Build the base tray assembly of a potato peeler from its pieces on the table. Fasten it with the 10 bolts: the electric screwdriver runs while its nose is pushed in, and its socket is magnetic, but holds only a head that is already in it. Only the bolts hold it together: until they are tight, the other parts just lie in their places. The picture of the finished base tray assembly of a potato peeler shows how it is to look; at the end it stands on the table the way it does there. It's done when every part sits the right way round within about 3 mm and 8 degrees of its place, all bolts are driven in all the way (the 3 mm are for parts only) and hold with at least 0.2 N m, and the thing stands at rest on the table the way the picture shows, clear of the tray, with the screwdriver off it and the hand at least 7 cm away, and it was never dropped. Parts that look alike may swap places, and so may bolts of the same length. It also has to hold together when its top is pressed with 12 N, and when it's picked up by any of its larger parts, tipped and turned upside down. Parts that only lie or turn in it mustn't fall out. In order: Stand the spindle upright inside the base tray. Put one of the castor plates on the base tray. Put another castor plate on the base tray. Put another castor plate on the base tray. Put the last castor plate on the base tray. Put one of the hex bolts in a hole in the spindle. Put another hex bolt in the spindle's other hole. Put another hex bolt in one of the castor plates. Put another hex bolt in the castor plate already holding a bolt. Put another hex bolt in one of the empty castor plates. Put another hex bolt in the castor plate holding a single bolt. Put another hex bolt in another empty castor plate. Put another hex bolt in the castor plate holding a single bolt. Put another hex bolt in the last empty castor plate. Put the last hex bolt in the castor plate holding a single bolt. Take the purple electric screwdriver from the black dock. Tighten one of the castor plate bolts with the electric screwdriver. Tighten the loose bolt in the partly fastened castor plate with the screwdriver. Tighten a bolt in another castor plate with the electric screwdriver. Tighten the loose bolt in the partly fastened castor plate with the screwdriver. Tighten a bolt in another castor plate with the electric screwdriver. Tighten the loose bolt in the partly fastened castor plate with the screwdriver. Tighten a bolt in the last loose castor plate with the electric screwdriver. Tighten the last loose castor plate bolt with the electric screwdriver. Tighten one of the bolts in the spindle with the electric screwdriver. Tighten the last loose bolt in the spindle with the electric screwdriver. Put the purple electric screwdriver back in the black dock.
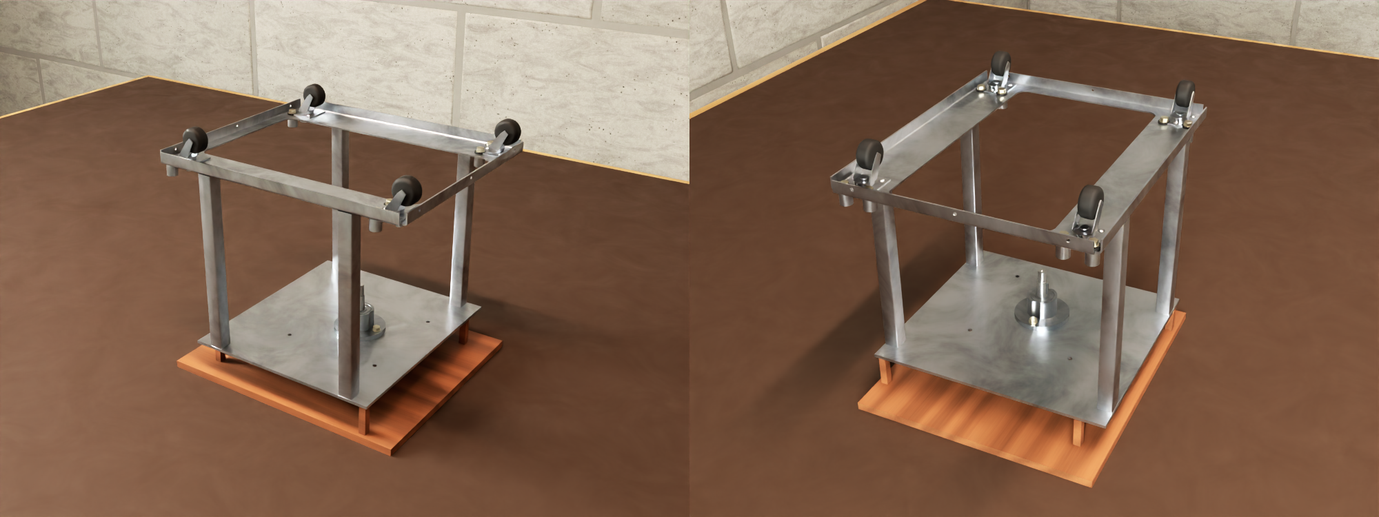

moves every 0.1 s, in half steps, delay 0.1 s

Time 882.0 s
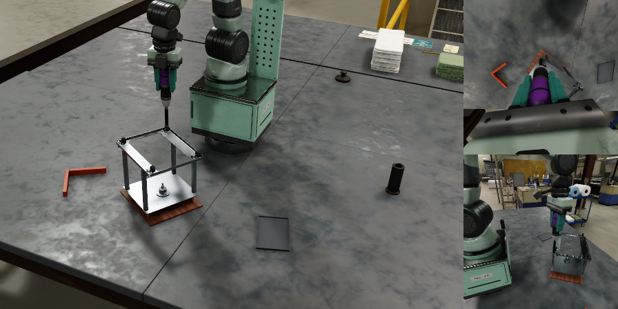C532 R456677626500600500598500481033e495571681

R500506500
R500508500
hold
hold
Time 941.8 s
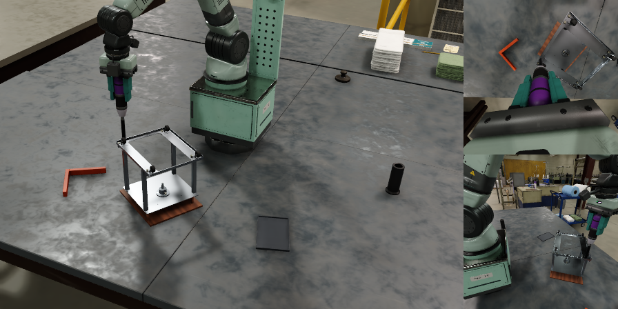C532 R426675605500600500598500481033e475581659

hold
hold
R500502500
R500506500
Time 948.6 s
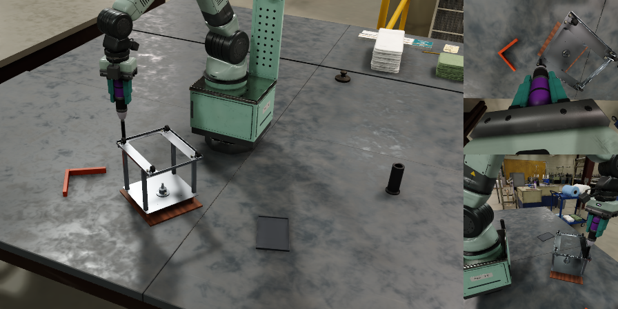C532 R426677605500600500598500481033e474581658

hold
hold
hold
hold
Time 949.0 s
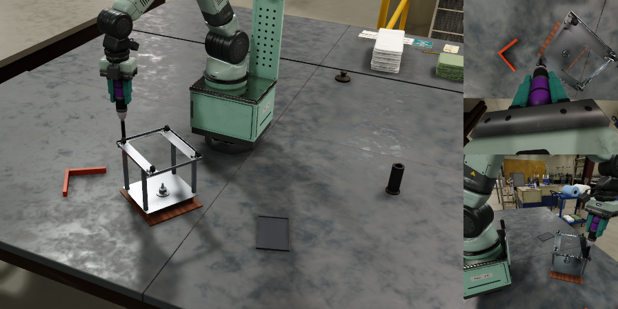C532 R426677605500600500598500481033e474581658

hold
hold
hold
hold
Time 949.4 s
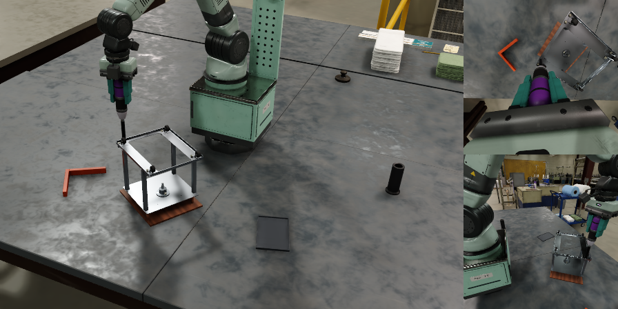C532 R426677605500600500598500481033e474581658

hold
hold
hold
hold
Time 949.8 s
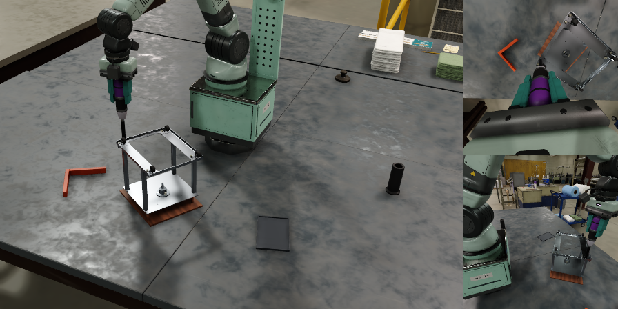C532 R426677605500600500598500481033e474581658

hold
hold
hold
hold
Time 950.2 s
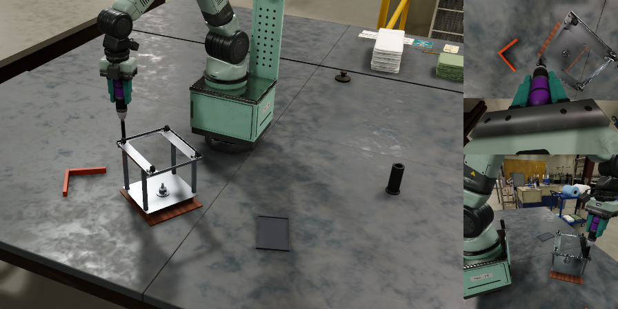C532 R426677605500600500598500481033e474581658

hold
hold
hold
hold
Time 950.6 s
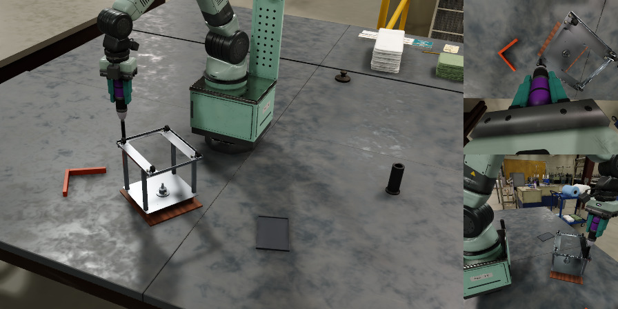C532 R426677605500600500598500481033e474581658

hold
hold
hold
hold
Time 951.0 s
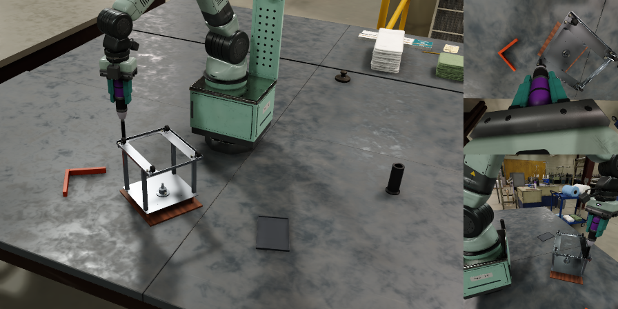C532 R426677605500600500598500481033e474581658

R502504499
R502500499
R502486499
R502470499
R510456486
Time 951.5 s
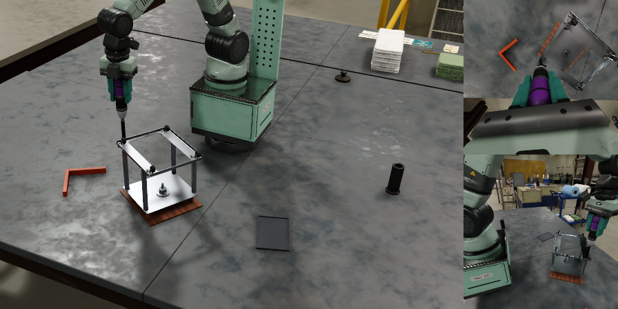C532 R426677604500600501598500481033e474581659

R517452473
R531462451
R543476433
R555490416
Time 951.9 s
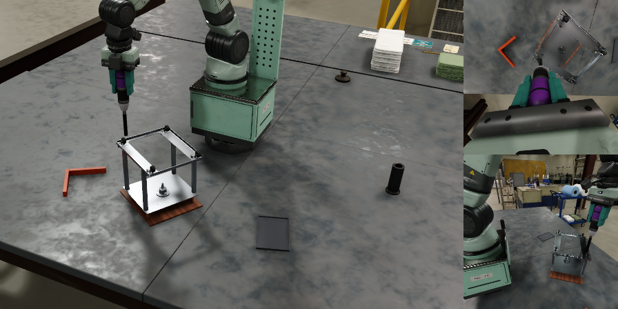C532 R429668599500600500598500481033e477580659

R559496411
R564500407
R560502413
R555504422
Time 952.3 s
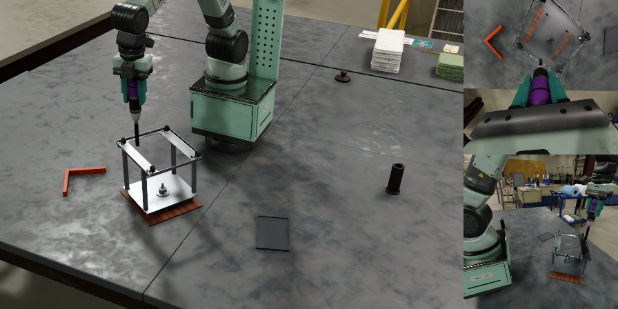C532 R440666583500600500598500481033e479584649

R544504434
R529504455
R519504474
R507502490
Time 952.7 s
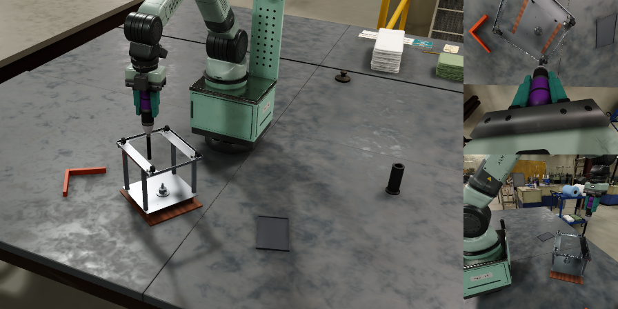C532 R450667567500600500598500481033e480590640

hold
hold
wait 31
R501500502
R502504506
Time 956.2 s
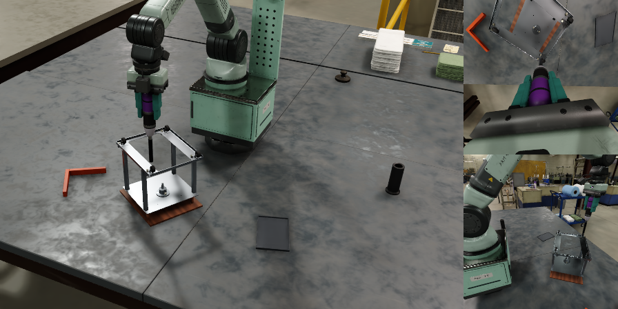C532 R452668565500600500598500481033e480590639

R503508508
R504510509
R504510509
R501510504
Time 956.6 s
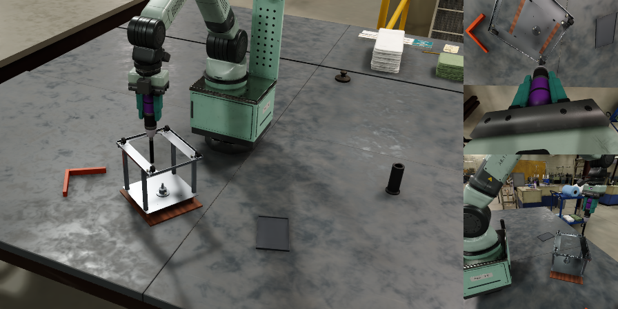C532 R453670567500600500598500481033e481589640

R498510501
R498512501
R500510500
R500506500
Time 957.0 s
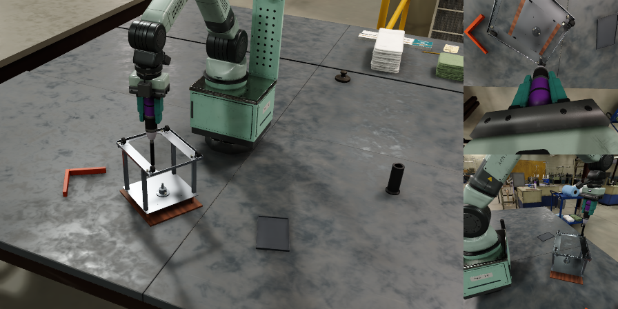C532 R453673567500600500598500481033e481589640

R500502500
R500502500
hold
R500502500
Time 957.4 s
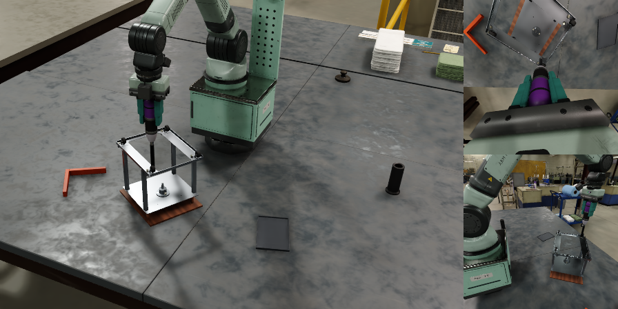C532 R453674567500600500598500481033e480590640

hold
R500502500
hold
hold
